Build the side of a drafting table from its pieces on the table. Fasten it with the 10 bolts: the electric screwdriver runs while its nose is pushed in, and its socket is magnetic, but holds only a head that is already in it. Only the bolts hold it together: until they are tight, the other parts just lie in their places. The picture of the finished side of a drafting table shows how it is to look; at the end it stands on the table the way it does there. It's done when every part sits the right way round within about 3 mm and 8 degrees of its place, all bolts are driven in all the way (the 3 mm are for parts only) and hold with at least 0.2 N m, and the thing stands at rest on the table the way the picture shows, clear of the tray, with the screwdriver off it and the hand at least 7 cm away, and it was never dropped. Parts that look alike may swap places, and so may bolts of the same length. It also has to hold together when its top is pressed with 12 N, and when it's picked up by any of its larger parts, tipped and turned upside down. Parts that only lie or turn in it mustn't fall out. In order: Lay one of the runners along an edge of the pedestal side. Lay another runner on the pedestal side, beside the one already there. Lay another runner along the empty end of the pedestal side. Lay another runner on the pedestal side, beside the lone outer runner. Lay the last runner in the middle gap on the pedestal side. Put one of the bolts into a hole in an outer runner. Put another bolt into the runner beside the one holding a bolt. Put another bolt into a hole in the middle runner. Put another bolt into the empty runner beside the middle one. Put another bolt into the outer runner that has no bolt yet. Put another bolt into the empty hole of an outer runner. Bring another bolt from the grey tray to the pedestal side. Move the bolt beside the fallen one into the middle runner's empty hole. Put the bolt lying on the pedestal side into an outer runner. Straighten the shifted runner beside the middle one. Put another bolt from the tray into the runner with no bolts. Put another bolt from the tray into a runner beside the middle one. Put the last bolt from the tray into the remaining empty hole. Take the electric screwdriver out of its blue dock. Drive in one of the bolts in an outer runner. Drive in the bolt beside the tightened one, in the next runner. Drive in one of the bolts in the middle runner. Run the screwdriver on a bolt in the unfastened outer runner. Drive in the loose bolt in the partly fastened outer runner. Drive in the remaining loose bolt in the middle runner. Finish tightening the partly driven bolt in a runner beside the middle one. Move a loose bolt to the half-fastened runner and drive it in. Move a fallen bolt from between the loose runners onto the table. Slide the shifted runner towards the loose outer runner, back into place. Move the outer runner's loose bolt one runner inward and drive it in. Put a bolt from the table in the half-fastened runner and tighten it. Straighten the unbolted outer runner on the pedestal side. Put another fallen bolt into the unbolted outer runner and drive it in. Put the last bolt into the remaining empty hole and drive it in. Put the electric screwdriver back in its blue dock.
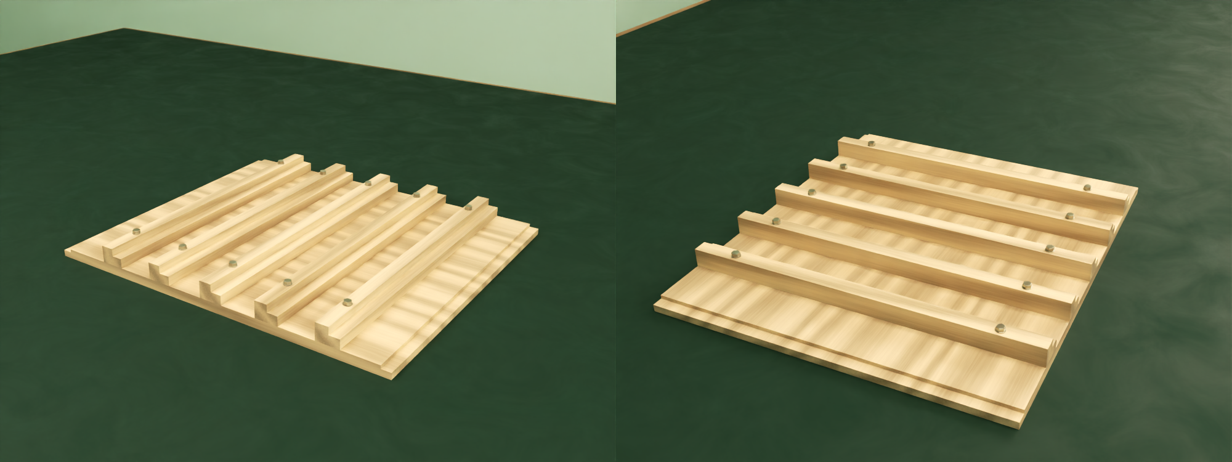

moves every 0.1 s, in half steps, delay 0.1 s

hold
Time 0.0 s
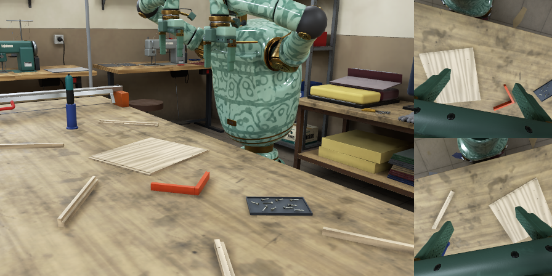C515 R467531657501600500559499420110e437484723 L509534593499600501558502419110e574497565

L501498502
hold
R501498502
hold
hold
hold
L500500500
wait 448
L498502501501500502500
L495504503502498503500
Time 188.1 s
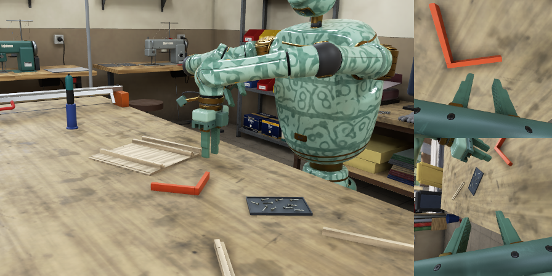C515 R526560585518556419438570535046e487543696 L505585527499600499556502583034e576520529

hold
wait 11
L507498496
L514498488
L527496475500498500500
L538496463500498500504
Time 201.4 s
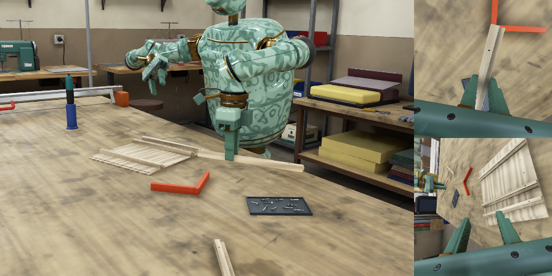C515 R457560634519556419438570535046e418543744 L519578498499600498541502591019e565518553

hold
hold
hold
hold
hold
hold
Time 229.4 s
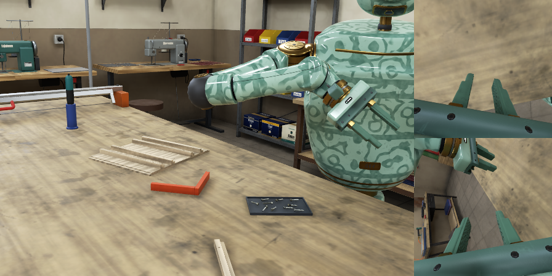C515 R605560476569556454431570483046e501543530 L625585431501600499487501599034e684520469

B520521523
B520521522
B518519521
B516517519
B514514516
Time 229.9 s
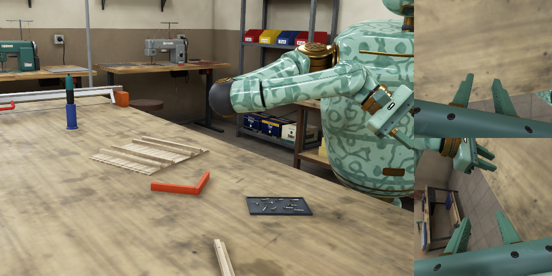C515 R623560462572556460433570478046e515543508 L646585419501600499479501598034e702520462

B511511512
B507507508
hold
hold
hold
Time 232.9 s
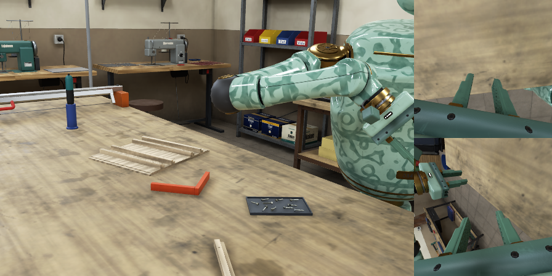C515 R612564453565568466437573525046e515540507 L656585414501600499475501597034e711520459

R407518480550548500500
R407516480549550498506
R406516481548552499500
R406516481545554503500e491478518
R407518480544556504500
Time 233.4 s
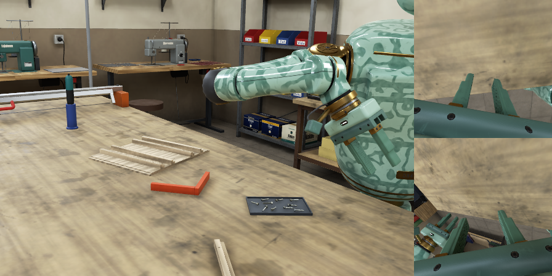C515 R588568449553581473463550578053e510536516 L656585414501600499475501597034e711520459

R405518480541558504500
R406520481539558505500
R406518481538560506505
R407516483536562507500
R405516484532562508500
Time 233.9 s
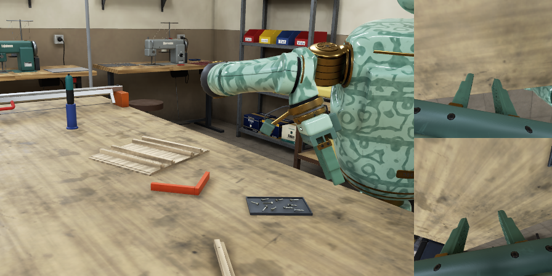C515 R563573444538591481511516598058e509533518 L656585414501600499475501597034e710520459

R404516483530562509497
R404516483529564512500
R406514481528566513500
R405514480523566513500
R405516480522566514500
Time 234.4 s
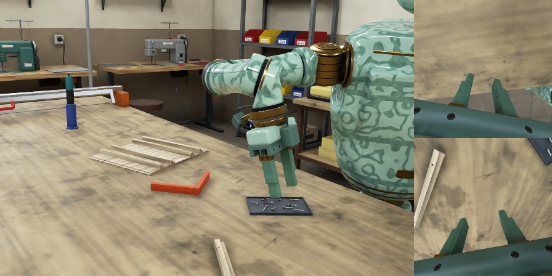C515 R538577439522597490564493577055e510531516 L656585414501600499475501597034e710520459

R406516479520564515500
R409514479516564516500
R416512482514560517500
R428510486510552515500
R444506489509540513500
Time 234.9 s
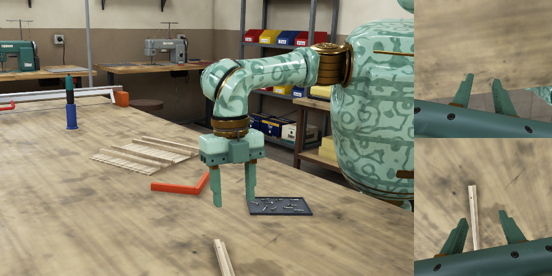C515 R514581434507600498596494528055e513531509 L656585414501600499475501597034e710520459

R464504493505526511500
R479500495503514508500
R489500498
R497498499498502501500
hold
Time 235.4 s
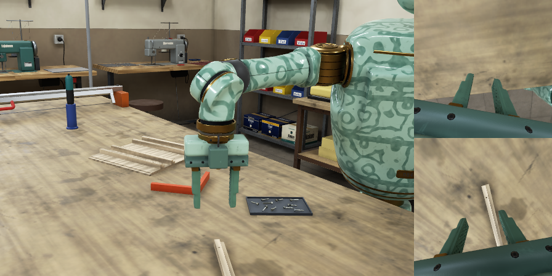C515 R507582433501600501599499511055e515530504 L656585414501600499475501597034e710520459

hold
hold
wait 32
R500500500500500500503
R501504497
R506512494500498500493
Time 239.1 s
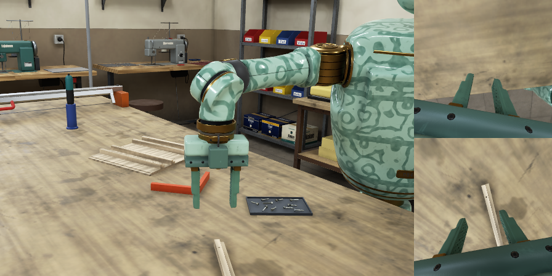C515 R507582432501600500599499510058e515530505 L656585414501600499475501597034e710520459

R510526486
R513538479500498500495
R515552473
R518558469500498500496
R519560471
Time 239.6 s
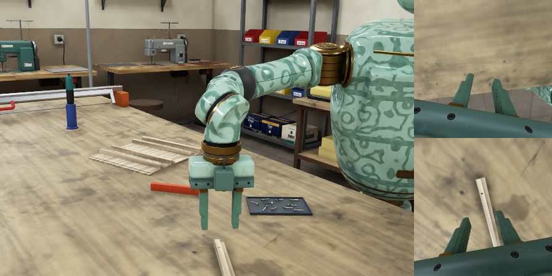C515 R510592427502600501599498512042e519534500 L656585414501600499475501597034e710520459

R515552476498498501500
R510544486
R504536495498498501496
R502530499
R500524500500500500500
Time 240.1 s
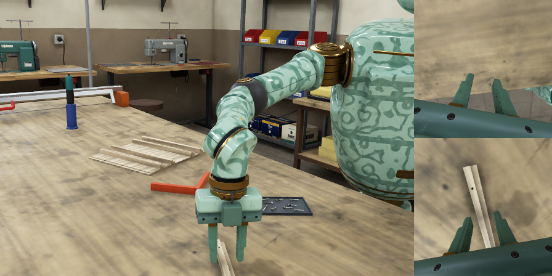C515 R513605423501600500599499514038e525540494 L656585414501600499475501597034e710520459

R500516500
R500508500
hold
R501500502
R499500503500500500463
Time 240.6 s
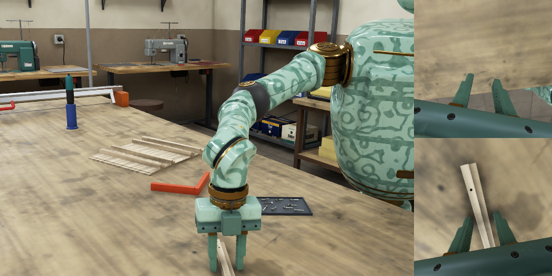C515 R513608422501600501599499514038e527542493 L656585414501600499475501597034e710520459

hold
hold
R500498500
hold
hold
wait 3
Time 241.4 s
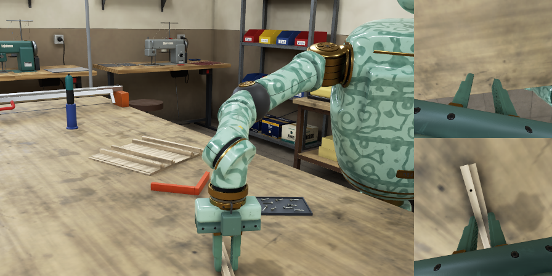C515 R513608423501600501599499514019e527542493 L656585414501600499475501597034e710520459

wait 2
R501492502
R501482502
R501464502
R501446502
R501426502
R499414503
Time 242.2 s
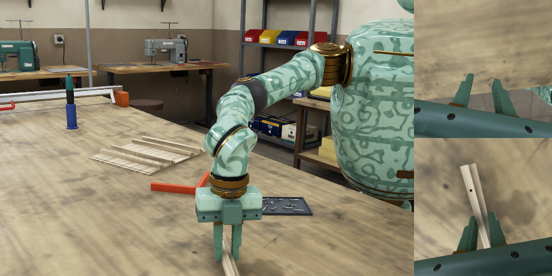C515 R513601423501600500599499514019e525539494 L656585414501600499475501597034e710520459

R501418502
R501430502
R500448500
R500466500
R500484500
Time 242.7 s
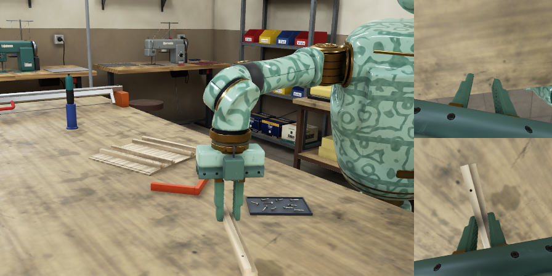C515 R513582423501600500599499514019e523530494 L656585414501600499475501597034e710520459

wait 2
R501498502
hold
B500500499
B499499491
B498497476
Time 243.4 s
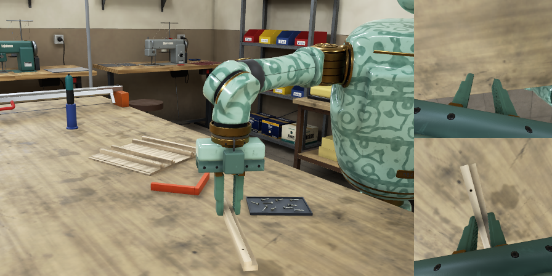C515 R513581423501600501599499513019e523529494 L656585414501600499475501597034e710520459

B497495460
B496494448
B495493438
B494492431
B493491428
